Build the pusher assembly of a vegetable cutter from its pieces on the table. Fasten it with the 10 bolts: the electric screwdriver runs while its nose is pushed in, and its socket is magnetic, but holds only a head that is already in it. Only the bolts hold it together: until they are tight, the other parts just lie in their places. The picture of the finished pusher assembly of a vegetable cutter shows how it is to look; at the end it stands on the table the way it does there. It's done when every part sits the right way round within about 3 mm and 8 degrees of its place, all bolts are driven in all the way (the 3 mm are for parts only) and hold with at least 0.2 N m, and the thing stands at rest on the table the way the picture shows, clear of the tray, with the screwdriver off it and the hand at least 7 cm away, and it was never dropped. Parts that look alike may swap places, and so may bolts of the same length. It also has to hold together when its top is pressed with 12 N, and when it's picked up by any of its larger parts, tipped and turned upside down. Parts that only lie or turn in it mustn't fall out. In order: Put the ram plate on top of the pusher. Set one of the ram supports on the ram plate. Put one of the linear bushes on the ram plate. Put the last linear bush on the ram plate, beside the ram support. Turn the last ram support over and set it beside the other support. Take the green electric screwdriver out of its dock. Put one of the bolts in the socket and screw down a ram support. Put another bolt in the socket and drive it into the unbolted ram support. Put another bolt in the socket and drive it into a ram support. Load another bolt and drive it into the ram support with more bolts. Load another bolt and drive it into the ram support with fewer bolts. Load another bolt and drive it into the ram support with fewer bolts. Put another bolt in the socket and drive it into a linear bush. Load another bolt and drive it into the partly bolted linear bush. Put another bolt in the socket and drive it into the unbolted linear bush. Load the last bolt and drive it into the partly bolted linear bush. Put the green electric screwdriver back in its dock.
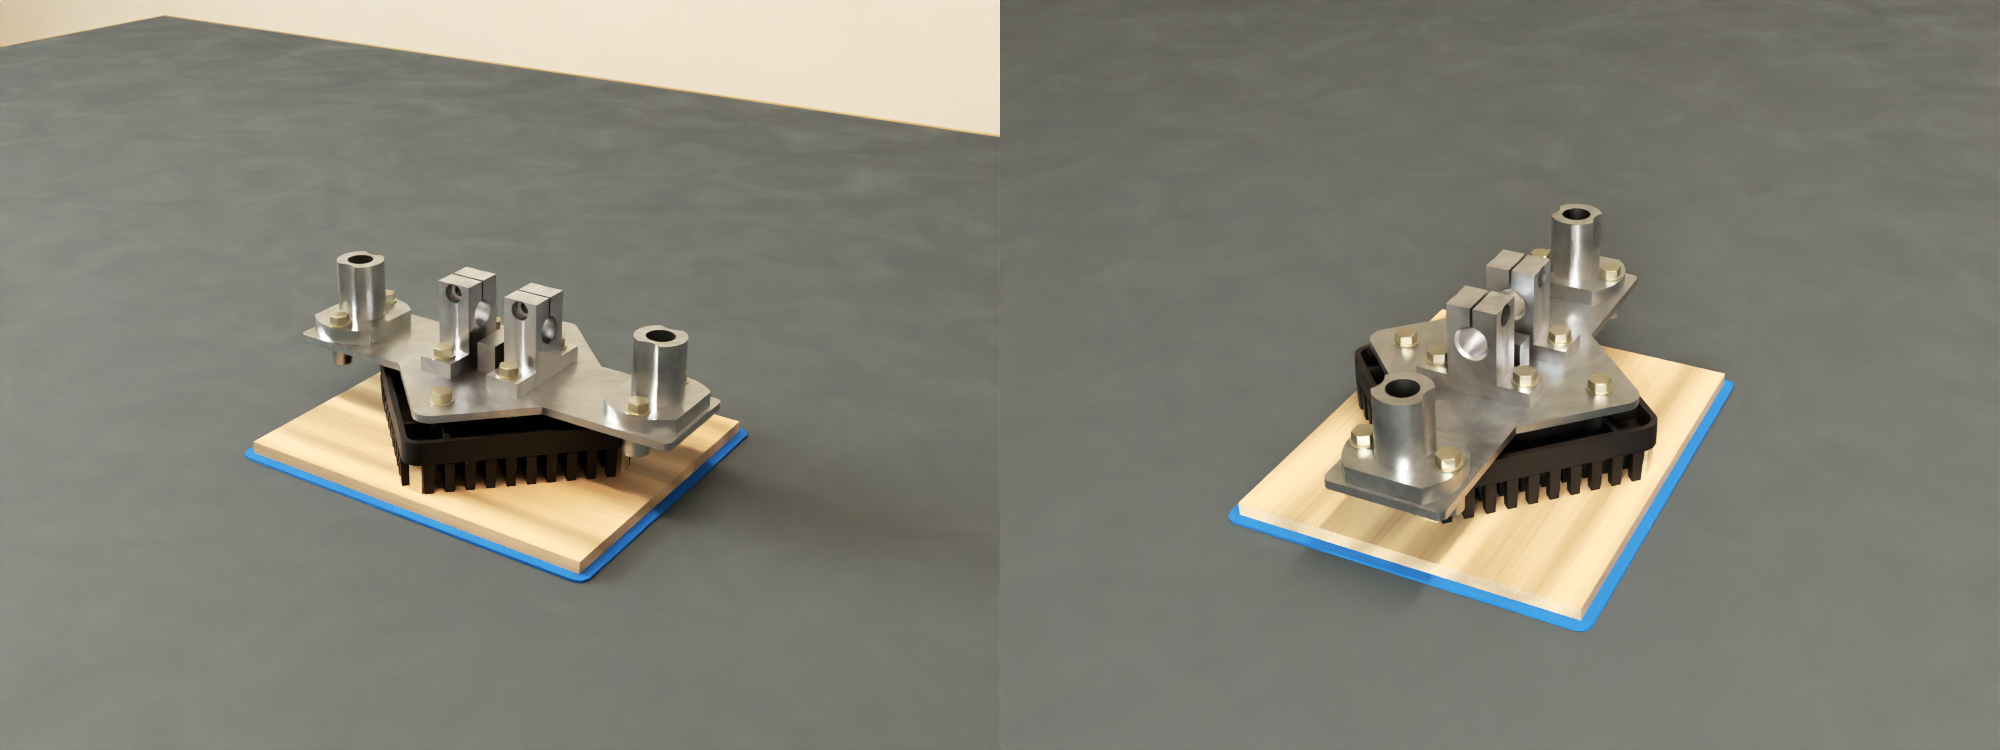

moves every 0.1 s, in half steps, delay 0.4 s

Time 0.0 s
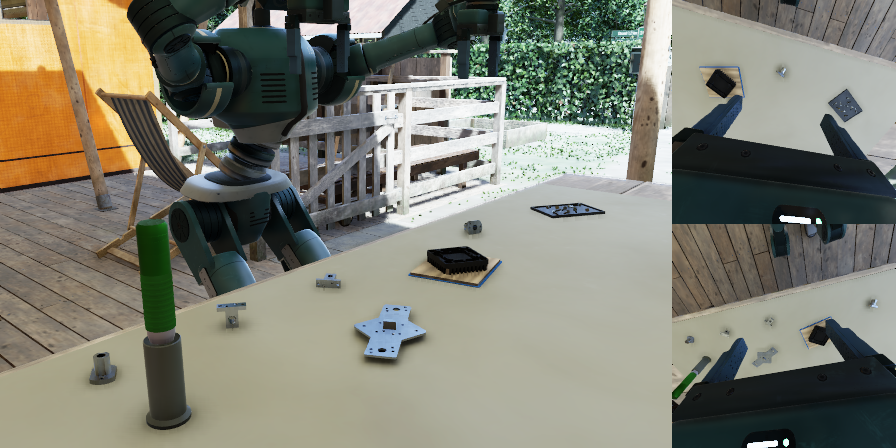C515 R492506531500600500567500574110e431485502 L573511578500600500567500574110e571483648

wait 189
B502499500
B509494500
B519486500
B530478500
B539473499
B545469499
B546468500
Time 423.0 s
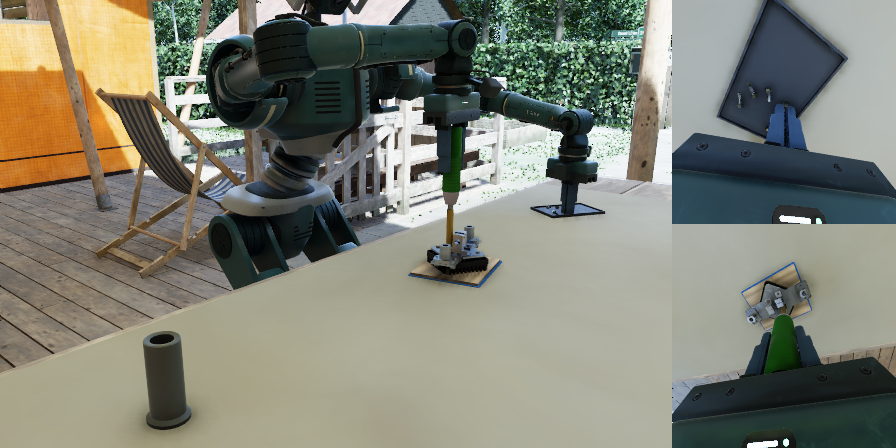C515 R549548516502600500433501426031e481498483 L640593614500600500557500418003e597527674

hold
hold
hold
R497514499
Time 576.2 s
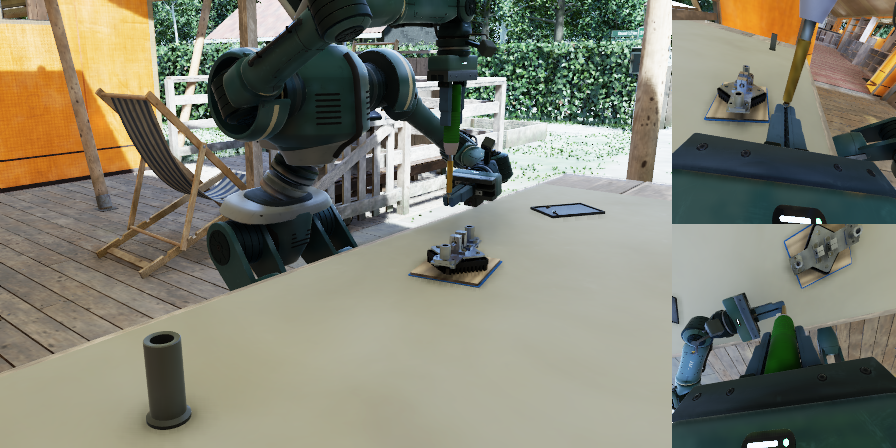C515 R556533556501600499433500425031e501482505 L556572555436518425424500565003e583563671

R501500497499416498500
R501500497499396498500
R499500498499392498500
R499500498499390498500
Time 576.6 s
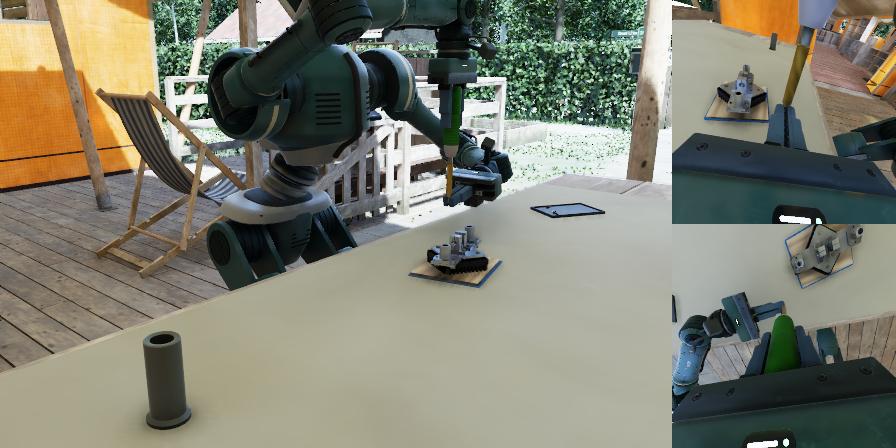C515 R556534556500600499437500422031e501482505 L556572555437518425424500565003e583563671

R501500497499404498500
R501500497500480500500
R500500500500560500500
R501498502497602499500
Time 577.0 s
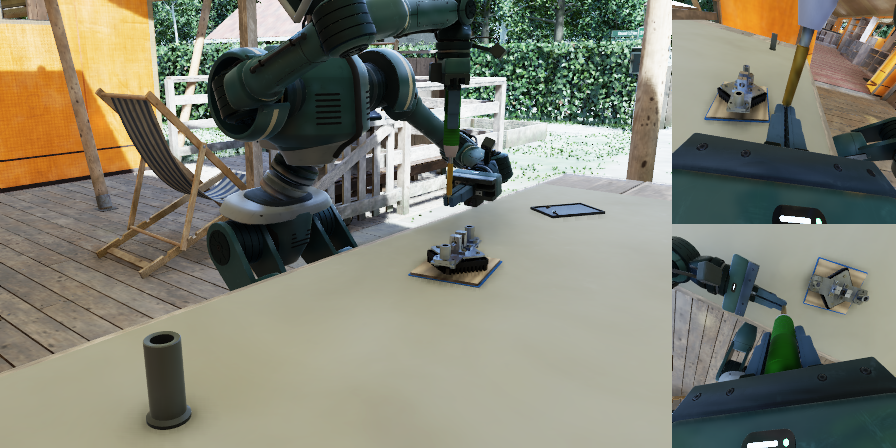C515 R556534556501600500508500400031e503488503 L556572555437518425424500565003e583563671

R500500504497610499500e493464513
R503500505497610499500
R502500504499602498500
R501498502499564498500
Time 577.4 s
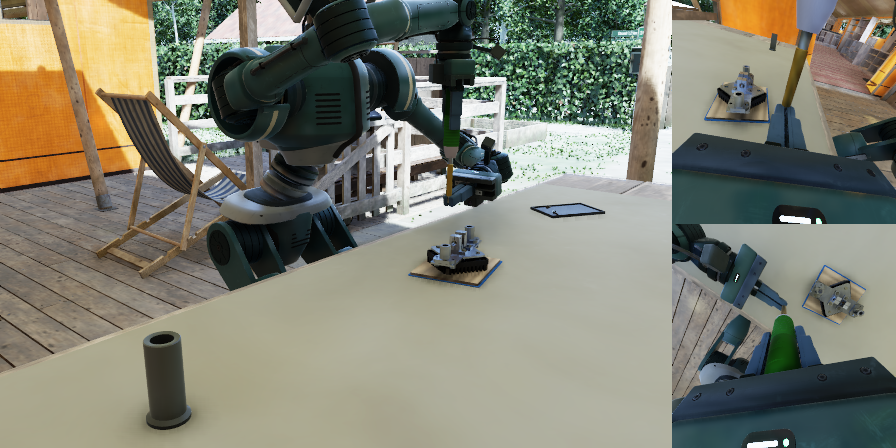C515 R556534555501600501506501400031e503490502 L556572555436518425424500565003e583563671

R500498500499524498500
hold
R500498500500500500500
hold
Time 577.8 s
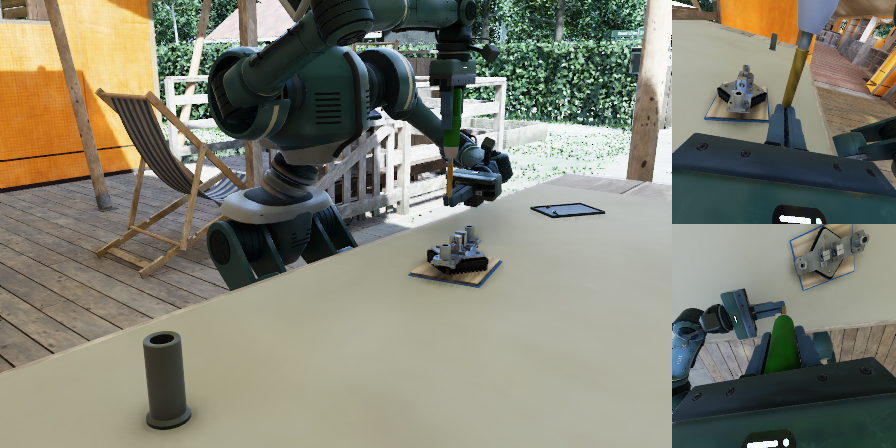C515 R556534556500600499436499423031e502483505 L556572555436518425424500565003e583562671

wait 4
L500500500500500500515
L500500500500500500508
hold
hold
hold
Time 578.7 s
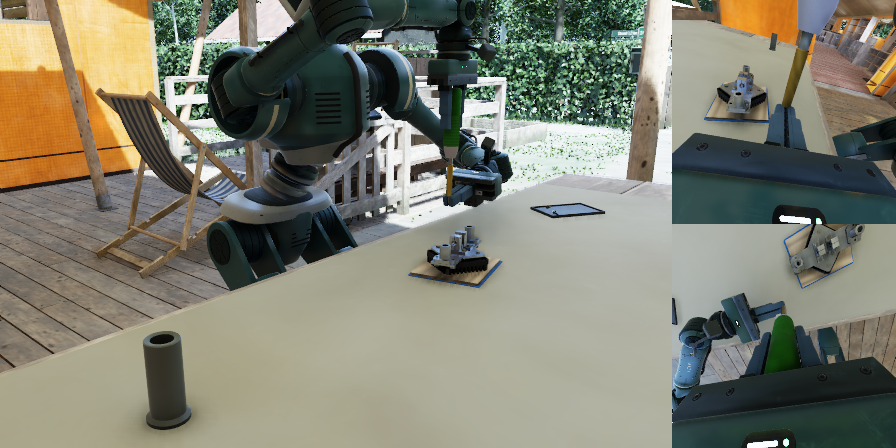C515 R556534556500600499433499426031e501482505 L556572555436518425424500565003e583562671

L503500505
R500496496 L507500514
R504494487 L517500525503500496500
R509492478 L528502533508500494503
R516496460 L544504547514500488500
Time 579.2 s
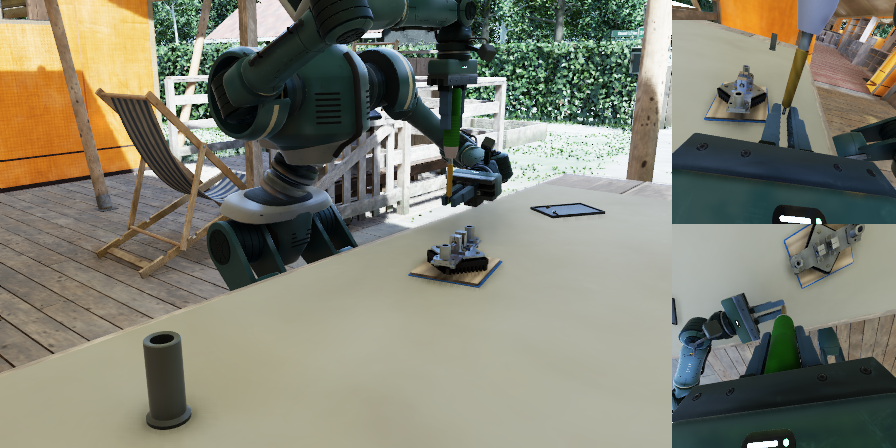C515 R556534556500600499433499426031e501482505 L556572555436518425424500565011e583562671

R521500444 L558506560519500481495
R524502429 L569506568524502476500
R524506425 L574508570528502472500
R523514430 L578508568530502471500
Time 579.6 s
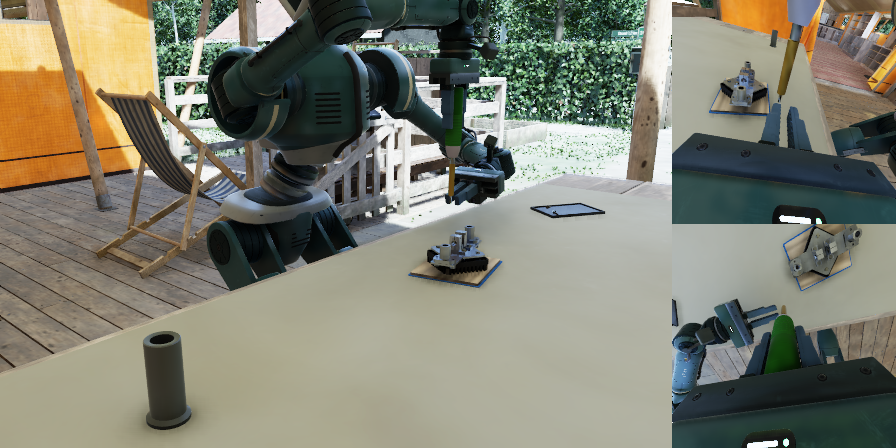C515 R557534554500600499433500426031e501482504 L560572560437522425424500564014e584559676

R517520442 L580508569532502470500
R514524461 L580506569532502470500
R509524478 L580506569532502470500
R504520491 L584508572530502471500
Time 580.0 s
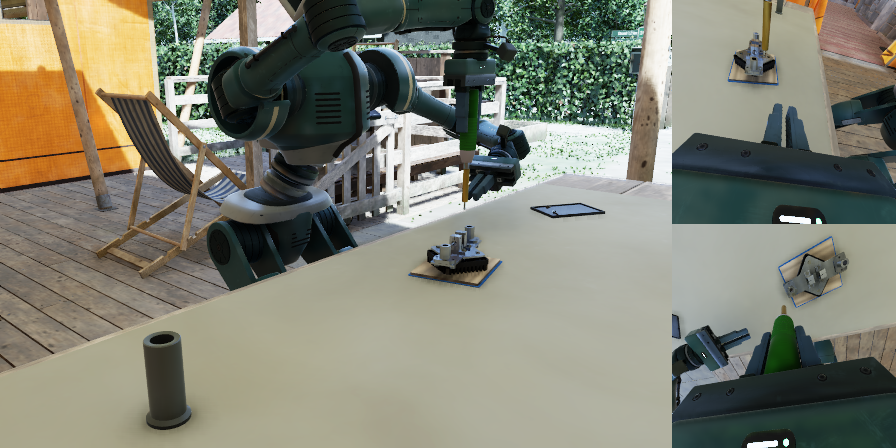C515 R562534540500600499433500426031e499486500 L573573574442544431424502565007e587543684

R501514497 L588510574532502470500
R501506502 L587512577533502472500
L582512577533502472500
L580510578532504470500
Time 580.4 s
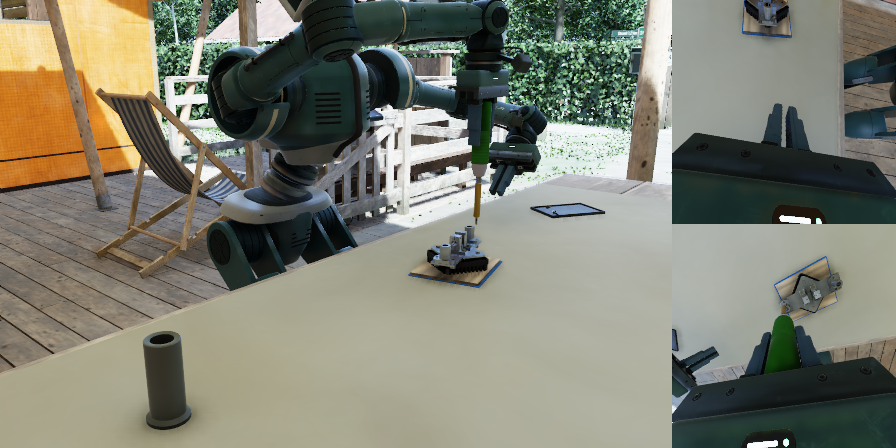C515 R565540531500600499433499426031e498489498 L590574589454570445425503567007e587531688

L580508576532504470500
L580512573533502472500
R500498500 L579520570532502475500
L571524560528504476500
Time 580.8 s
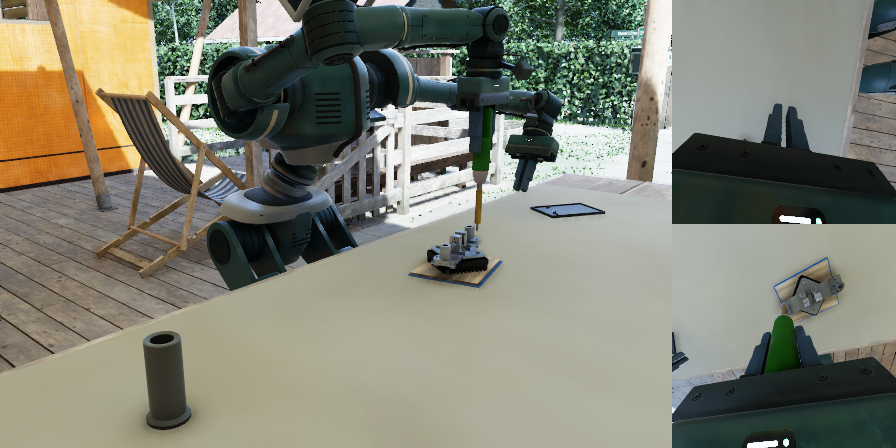C515 R565542530500600499433499426031e498491497 L609576605470588464427502568007e587526689

L560524552523504479500
L543518536517502485500
L525510523511500490500
L512504510
